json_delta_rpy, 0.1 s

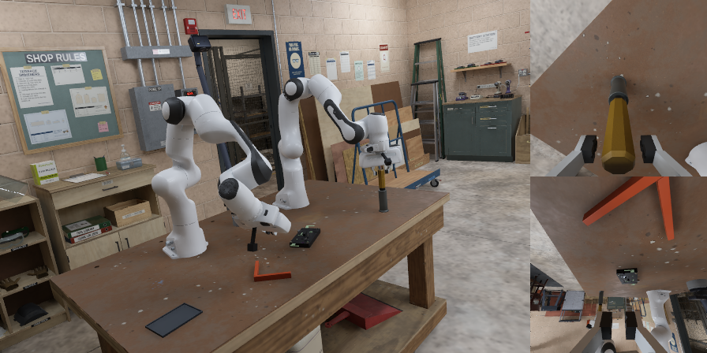R 560 -316 170, -15 64 -75, -98 -22 0, 13. L 550 459 200, 0 0 -100, -62 -78 0, 46. Camera 1510 -1163 643, -73 66 -21, 69 72 -13

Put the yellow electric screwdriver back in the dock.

{"left": {"position": {"x": 0.1, "y": -0.5, "z": 13.0}}}
